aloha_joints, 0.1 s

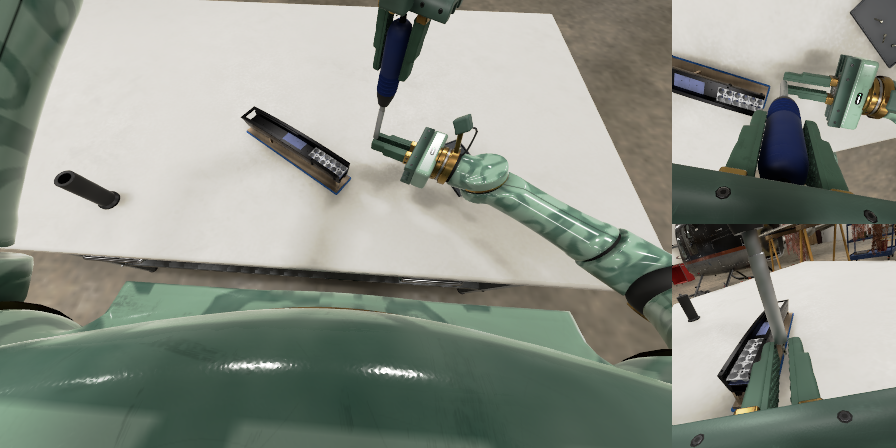R joints 40 49 -56 111 -48 16 -91, 502 -66 108, 42 90 -8, 90 -43 0, 10. L joints 118 -1 -89 72 144 -117 83, 506 -57 265, 0 0 -100, -50 -87 0, 33. Torso joints 237. Base. Camera 167 3 484, 36 2 -93, 7 -100 0
[2.061, -0.012, -1.555, 1.258, 2.516, -2.050, 1.450, 0.30, 0.697, 0.853, -0.972, 1.930, -0.842, 0.283, -1.596, 0.09, 0.237, 0.000, 0.000, 0.000]

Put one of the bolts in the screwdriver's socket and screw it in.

[2.070, -0.012, -1.553, 1.252, 2.527, -2.058, 1.449, 0.00, 0.679, 0.870, -0.954, 1.944, -0.837, 0.292, -1.604, 0.07, 0.237, 0.000, 0.000, 0.000]
